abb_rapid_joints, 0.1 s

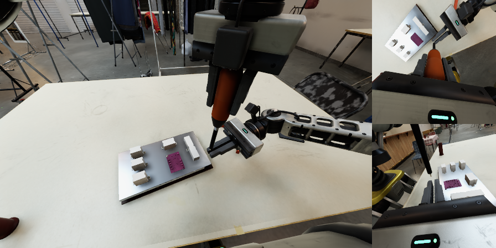R joints 52 71 -76 116 -26 57 -100, 297 -115 133, -25 94 -21, 97 26 0, 5. L joints 117 -5 -78 88 -63 99 -123, 291 -105 310, 1 0 -100, -65 -76 -1, 34. Torso joints 331. Base. Head -8 46. Camera 120 -12 445, 69 -10 -72, -15 -99 0
T_ROB_R: MoveAbsJ [52.0,71.1,-76.3,116.0,-26.1,57.1,-99.7], vmax, fine, tool0;
T_ROB_R: g_MoveTo 5.2;
T_ROB_L: MoveAbsJ [117.4,-4.9,-78.3,87.5,-62.7,99.5,-123.1], vmax, fine, tool0;
T_ROB_L: g_MoveTo 34.4;
Set_torso [330.9];
Set_base [0.0,0.0,0.0];
Set_head [-8.4,46.1];

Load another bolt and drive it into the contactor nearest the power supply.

T_ROB_R: MoveAbsJ [51.9,71.1,-76.3,115.9,-26.1,57.2,-99.8], vmax, fine, tool0;
T_ROB_R: g_MoveTo 7.6;
T_ROB_L: MoveAbsJ [117.5,-4.9,-78.2,87.5,-62.7,99.5,-123.1], vmax, fine, tool0;
T_ROB_L: g_MoveTo 0.0;
